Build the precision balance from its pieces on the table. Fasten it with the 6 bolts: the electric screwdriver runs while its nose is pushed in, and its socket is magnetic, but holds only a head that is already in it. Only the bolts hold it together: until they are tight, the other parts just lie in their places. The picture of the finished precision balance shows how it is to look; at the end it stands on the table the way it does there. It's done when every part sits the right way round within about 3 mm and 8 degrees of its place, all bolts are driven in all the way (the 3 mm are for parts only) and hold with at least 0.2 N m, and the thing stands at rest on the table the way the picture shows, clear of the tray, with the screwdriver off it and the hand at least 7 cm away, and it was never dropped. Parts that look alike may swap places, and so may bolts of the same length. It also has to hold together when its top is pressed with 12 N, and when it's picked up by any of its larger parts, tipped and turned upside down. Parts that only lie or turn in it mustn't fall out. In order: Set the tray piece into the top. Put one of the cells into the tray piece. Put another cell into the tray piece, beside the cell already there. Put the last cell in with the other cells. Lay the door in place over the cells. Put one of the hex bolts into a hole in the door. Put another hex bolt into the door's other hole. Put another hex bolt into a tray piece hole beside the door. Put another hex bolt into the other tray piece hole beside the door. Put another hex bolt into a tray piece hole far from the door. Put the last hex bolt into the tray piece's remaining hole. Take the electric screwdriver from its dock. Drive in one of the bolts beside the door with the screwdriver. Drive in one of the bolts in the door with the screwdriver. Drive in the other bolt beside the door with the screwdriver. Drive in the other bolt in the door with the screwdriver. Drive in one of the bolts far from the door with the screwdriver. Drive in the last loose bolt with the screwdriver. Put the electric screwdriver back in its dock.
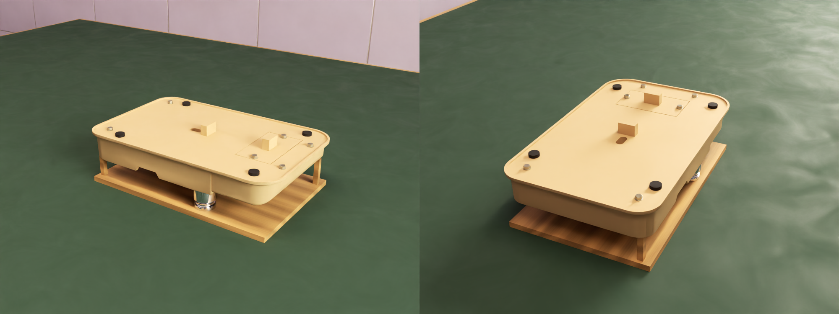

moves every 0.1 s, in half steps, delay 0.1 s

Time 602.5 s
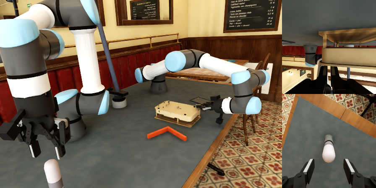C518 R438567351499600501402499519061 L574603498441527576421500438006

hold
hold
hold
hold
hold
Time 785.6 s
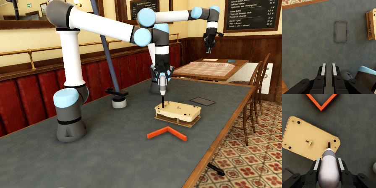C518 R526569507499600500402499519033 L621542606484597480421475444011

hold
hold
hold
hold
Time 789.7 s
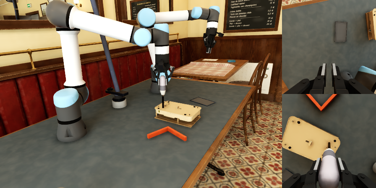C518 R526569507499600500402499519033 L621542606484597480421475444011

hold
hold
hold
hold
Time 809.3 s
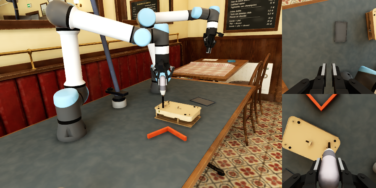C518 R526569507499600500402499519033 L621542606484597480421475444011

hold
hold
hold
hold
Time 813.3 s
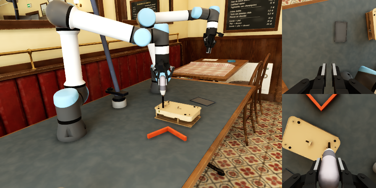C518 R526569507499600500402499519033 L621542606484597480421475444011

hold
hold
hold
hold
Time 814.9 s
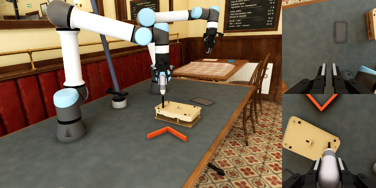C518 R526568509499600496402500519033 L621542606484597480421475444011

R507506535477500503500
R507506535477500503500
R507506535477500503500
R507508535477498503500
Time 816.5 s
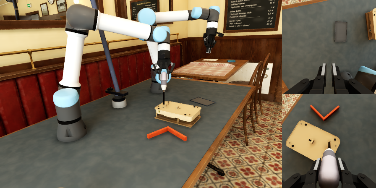C518 R529567525493591459402500518033 L621542606484597480421475444011

R500486497525500496500
R500484497539500492500
R500480497545500490500
R499482496544500491500
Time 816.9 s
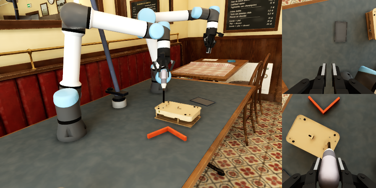C518 R529564524496597476402500519033 L621542606484597480421475444011

R499490498529500495500
R499496498515500496500
R500500500
hold
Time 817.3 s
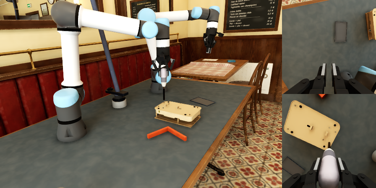C518 R529562524500600499402500519033 L621542606484597480421475444011

R500500500
hold
L500500500
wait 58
R501504504501500502500
R499512508
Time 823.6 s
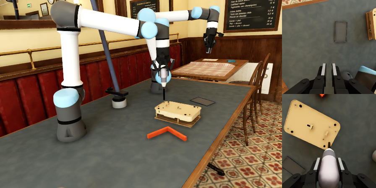C518 R529562524500600499402500519033 L621542606484597480421475444011

R499516508
R499514506
R500510503
R501506502
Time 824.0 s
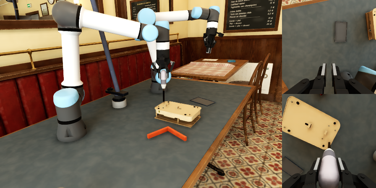C518 R529566526499600499402499519033 L621542606484597480421475444011

hold
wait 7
R500500500
R500504500
R500510500
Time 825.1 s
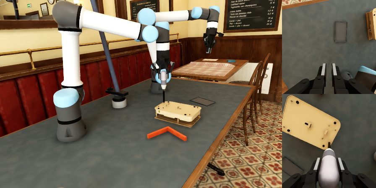C518 R529566526500600500402500519033 L621542606484597480421475444011

R500512500
hold
R499510498
hold
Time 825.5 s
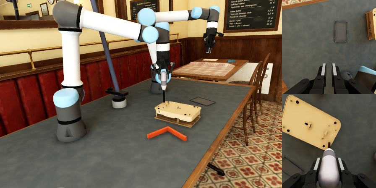C518 R529567526500600499402500519033 L621542606484597480421475444011

hold
R498508501
R498510501
hold
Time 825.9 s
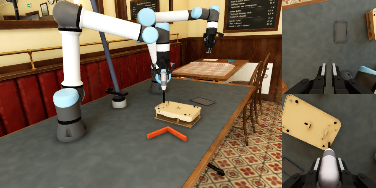C518 R529568526500600500402500519033 L621542606484597480421475444011

R499510498
hold
R500510500
hold
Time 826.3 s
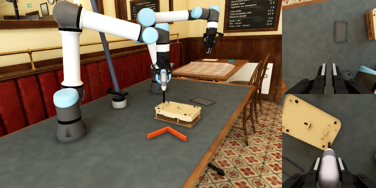C518 R529568526500600500402500519033 L621542606484597480421475444011

R500510500
hold
hold
R499510498
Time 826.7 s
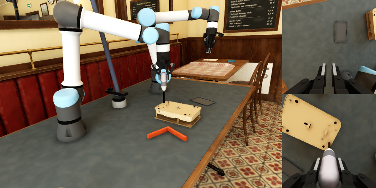C518 R529568526500600500402500519033 L621542606484597480421475444011

R499512498
hold
R498510501
hold
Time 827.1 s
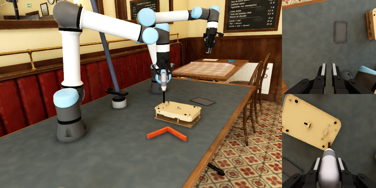C518 R529569526500600500402500519033 L621542606484597480421475444011

R500510500
hold
R500510500
hold
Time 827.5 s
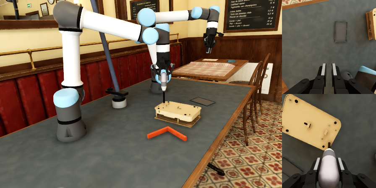C518 R529569526500600500402500519033 L621542606484597480421475444011

hold
R499512498
hold
hold
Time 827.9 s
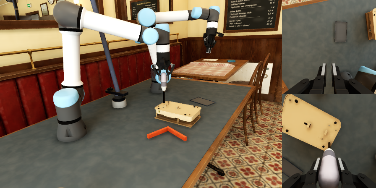C518 R529569526500600500402500519033 L621542606484597480421475444011

R498510501
hold
hold
hold
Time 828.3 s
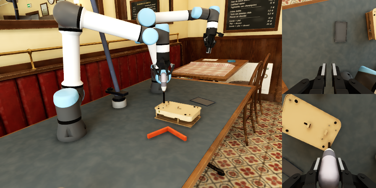C518 R529569526500600499402500519033 L621542606484597480421475444011

hold
R500510500
hold
hold
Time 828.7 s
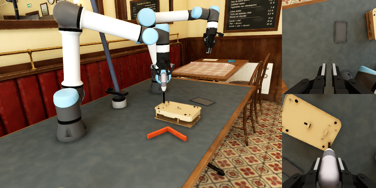C518 R529569526500600499402500518033 L621542606484597480421475444011

hold
hold
hold
hold
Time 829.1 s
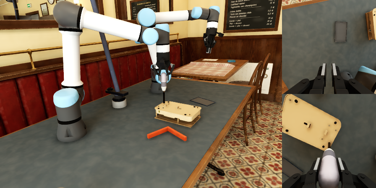C518 R529569526500600500402500519033 L621542606484597480421475444011

hold
hold
hold
hold
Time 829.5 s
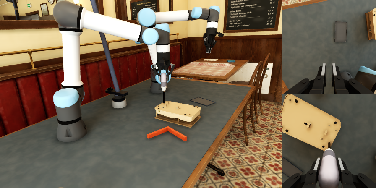C518 R529569526500600500402500519033 L621542606484597480421475444011

hold
hold
hold
hold
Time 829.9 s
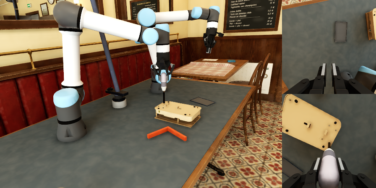C518 R529569526500600500402500519033 L621542606484597480421475444011

hold
hold
hold
hold
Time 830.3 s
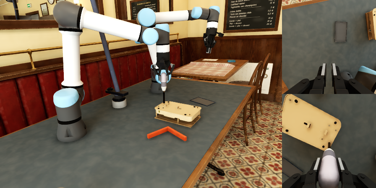C518 R529569526500600500402500519033 L621542606484597480421475444011

hold
hold
hold
hold
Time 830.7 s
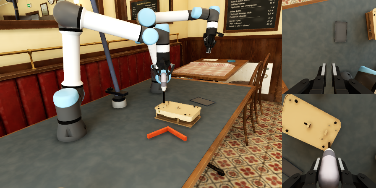C518 R529569526500600500402500519033 L621542606484597480421475444011

hold
hold
hold
hold
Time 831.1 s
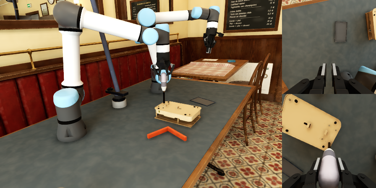C518 R529569526500600500402500519033 L621542606484597480421475444011

hold
hold
hold
hold
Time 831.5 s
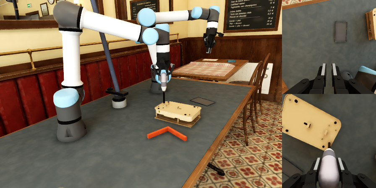C518 R529569526500600500402500519033 L621542606484597480421475444011

hold
hold
hold
hold
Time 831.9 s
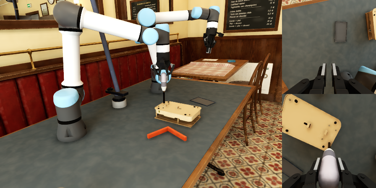C518 R529569526500600500402500519033 L621542606484597480421475444011

hold
hold
hold
hold
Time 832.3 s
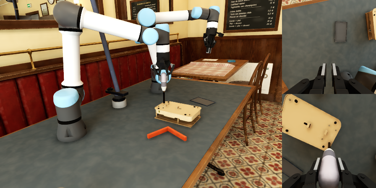C518 R529569526500600500402500519033 L621542606484597480421475444011

hold
hold
hold
hold
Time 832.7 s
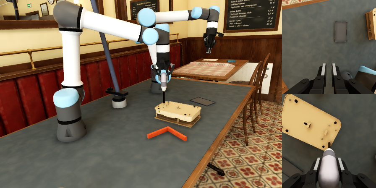C518 R529569526500600500402500519033 L621542606484597480421475444011

hold
hold
hold
hold
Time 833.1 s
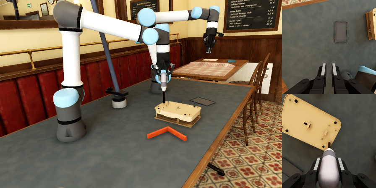C518 R529569526500600500402500519033 L621542606484597480421475444011

hold
hold
hold
hold
